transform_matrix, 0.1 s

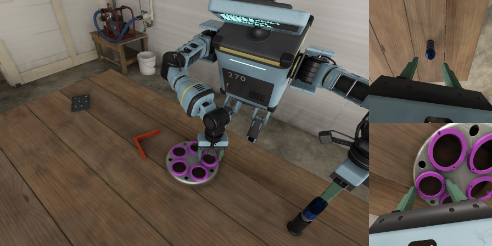R 524 36 51, 0 0 -100, 58 -81 0, 74. L 585 408 256, 0 0 -100, -93 37 0, 60. Base. Camera 1039 225 713, -63 -39 -67, -56 83 4
right matrix: 0.813 0.582 -0.001 0.524 0.582 -0.813 0.003 0.036 0.001 -0.003 -1.000 0.051; gripper: 0.074
left matrix: -0.373 -0.928 -0.003 0.585 -0.928 0.373 -0.003 0.408 0.004 0.002 -1.000 0.256; gripper: 0.060
base: 0.000 0.000 0.000

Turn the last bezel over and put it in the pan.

right matrix: 0.813 0.582 0.000 0.524 0.582 -0.813 0.003 0.036 0.002 -0.003 -1.000 0.048; gripper: 0.065
